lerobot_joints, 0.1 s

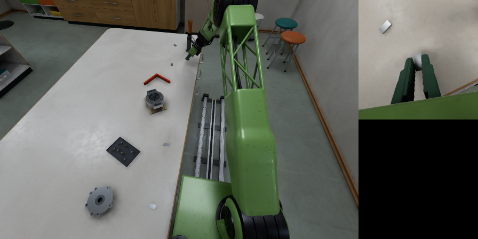R joints -12 58 74 45 41 -94, 1056 331 43, 16 51 -85, 95 -30 0, 14. Torso joints 574. Base. Head 10 55. Camera 11 207 725, 57 10 -82, 17 -98 0
{"j1.pos": -12.4, "j2.pos": 57.9, "j3.pos": 74.2, "j4.pos": 45.2, "j5.pos": 40.6, "j6.pos": -94.1, "grip.pos": 13, "t1.pos": 574.2, "forward.pos": 0.0, "left.pos": 0.0, "turn_left.pos": 0.0, "pan.pos": 10.0, "tilt.pos": 54.9}

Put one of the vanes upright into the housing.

{"j1.pos": -12.4, "j2.pos": 57.5, "j3.pos": 74.0, "j4.pos": 44.7, "j5.pos": 41.0, "j6.pos": -93.5, "grip.pos": 0, "t1.pos": 574.0, "forward.pos": 0.0, "left.pos": 0.0, "turn_left.pos": 0.0, "pan.pos": 10.0, "tilt.pos": 54.9}
